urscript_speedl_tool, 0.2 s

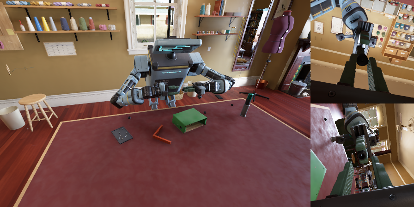R 150 412 879, 98 0 20, 1 -100 -1, 34. L 210 412 891, -98 0 -20, 20 0 -98, 20. Base. Camera 688, 0 51 86, 100 0 0

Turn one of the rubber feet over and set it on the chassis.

speedl(in_tool([-0.001, 0.000, 0.002, 0.00, 0.00, 0.00]), a=5) # right
rq_move(177) # right
speedl(in_tool([-0.003, -0.002, 0.028, 0.00, 0.00, 0.00]), a=5) # left
rq_move(216) # left
set_base([0.000, 0.000, 0.00])
